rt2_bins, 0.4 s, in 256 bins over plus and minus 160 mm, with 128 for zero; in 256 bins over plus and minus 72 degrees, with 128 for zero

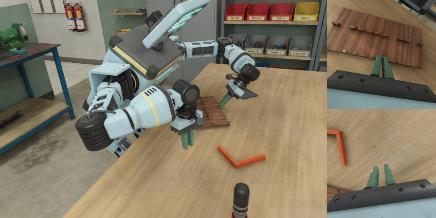R 429 -330 107, 0 0 -100, -42 -91 0, 17. L 424 155 33, -57 -33 -76, -50 86 0, 6. Base. Camera 734 -1055 674, -42 78 -47, 90 44 -7

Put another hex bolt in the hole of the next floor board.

0 128 128 128 128 128 128 216 128 128 123 128 128 128 255 128 128 128
